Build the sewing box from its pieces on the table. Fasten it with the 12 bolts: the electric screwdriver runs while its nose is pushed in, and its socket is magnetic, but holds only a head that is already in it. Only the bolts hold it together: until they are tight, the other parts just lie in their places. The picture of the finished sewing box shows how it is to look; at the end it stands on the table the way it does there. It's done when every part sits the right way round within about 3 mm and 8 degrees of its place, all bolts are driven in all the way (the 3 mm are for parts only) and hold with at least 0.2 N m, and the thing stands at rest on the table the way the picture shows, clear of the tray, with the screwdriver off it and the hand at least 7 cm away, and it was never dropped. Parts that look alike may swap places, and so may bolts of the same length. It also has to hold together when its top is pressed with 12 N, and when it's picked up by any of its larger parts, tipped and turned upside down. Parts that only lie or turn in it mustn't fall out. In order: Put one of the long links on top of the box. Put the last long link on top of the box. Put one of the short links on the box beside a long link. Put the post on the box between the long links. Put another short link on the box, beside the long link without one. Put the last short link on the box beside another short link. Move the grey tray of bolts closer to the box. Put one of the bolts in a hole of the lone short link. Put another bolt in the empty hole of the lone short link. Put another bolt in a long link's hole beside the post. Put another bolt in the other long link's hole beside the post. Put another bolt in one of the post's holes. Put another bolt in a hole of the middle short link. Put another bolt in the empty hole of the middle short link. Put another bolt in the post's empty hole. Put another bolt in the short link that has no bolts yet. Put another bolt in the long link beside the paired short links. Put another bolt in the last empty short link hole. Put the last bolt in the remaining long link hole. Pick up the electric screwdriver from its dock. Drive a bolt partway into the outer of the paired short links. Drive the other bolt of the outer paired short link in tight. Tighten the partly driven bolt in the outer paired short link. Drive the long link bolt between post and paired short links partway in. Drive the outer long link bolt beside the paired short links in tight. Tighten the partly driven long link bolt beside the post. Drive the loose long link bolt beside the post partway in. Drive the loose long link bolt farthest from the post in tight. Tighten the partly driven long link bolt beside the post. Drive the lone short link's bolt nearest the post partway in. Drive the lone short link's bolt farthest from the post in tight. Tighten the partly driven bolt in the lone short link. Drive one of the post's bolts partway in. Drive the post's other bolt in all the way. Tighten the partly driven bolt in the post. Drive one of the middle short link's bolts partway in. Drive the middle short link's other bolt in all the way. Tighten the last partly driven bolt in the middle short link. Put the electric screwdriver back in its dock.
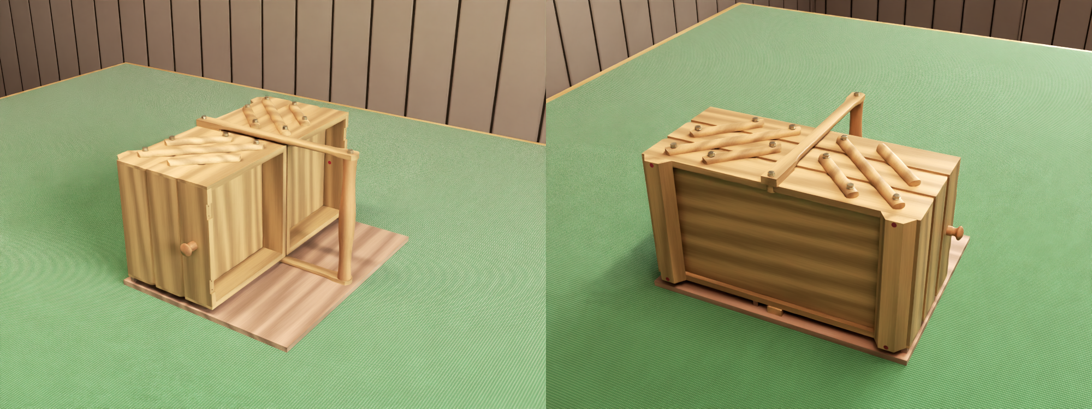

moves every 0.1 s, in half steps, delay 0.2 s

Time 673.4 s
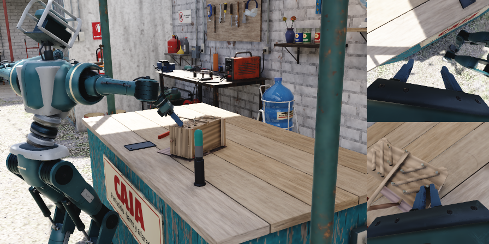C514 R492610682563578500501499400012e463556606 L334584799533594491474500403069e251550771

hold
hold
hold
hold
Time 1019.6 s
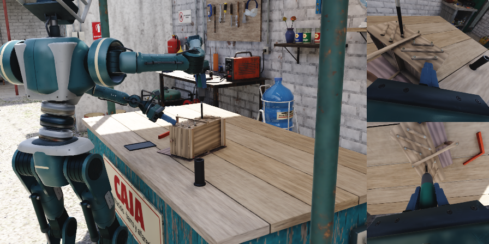C514 R521569707513599509443500582032e507532629 L486609687587546482479500402000e367561704

R521486503
R545494503
R559498504
R562502504
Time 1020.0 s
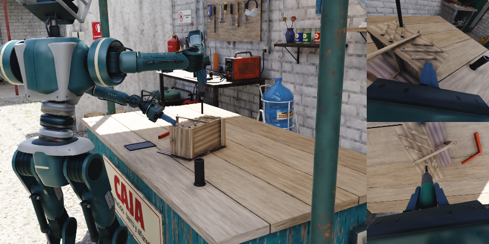C514 R524564707513599509443500582032e507530631 L486609687587546482479500402000e367561704

R552502505
R535502504
R518500503
R506498500
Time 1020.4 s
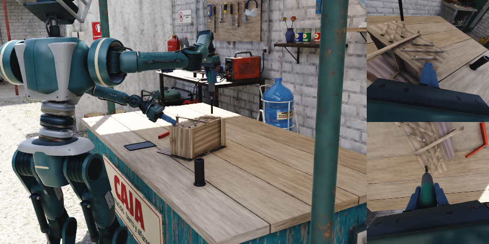C514 R535565708512599509443499582032e506530634 L486609687587546482479500402000e367561704

hold
hold
hold
hold
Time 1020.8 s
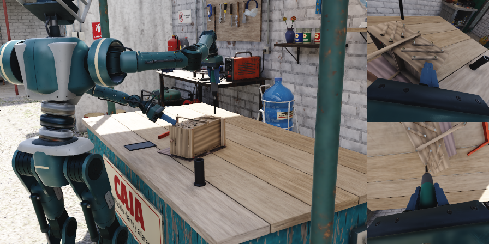C514 R537565708513599509443500582032e506530634 L486609687587546482479500402000e367561704

hold
hold
hold
hold
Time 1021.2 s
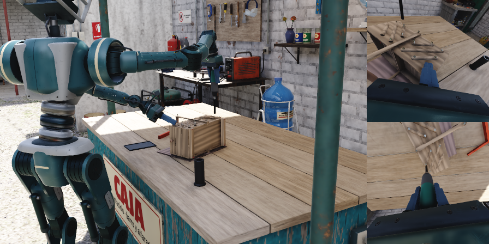C514 R537565708513599509443499582032e506530634 L486609687587546482479500402000e367561704

hold
hold
hold
hold
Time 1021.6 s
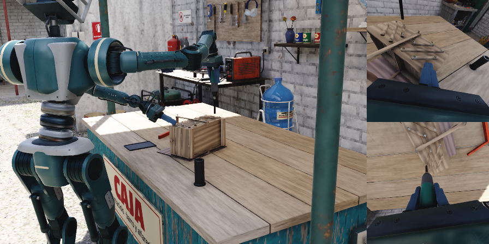C514 R537565708513599509443499582032e506530634 L486609687587546482479500402000e367561704

hold
hold
hold
hold
